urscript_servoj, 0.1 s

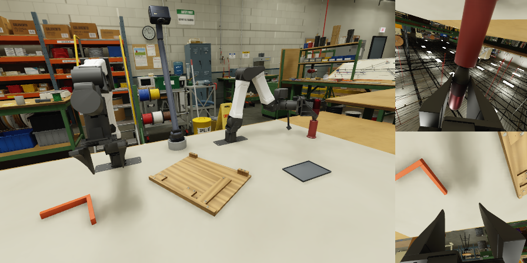R joints 0 -1 100 63 90 0, 362 -301 903, 31 0 -95, 0 100 0, 75. L joints -83 11 140 -61 48 0, 229 725 893, 76 65 0, -65 76 0, 35. Camera 891 -222 1161, -88 34 -33, 38 93 -5
servoj([-0.0051, -0.0178, 1.7492, 1.0911, 1.5658, 0.0007]) # right
rq_move(0) # right
servoj([-1.4474, 0.1992, 2.4401, -1.0664, 0.8295, 0.0028]) # left
rq_move(136) # left

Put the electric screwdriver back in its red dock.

servoj([-1.4471, 0.2059, 2.4439, -1.0758, 0.8310, 0.0028]) # left
rq_move(170) # left
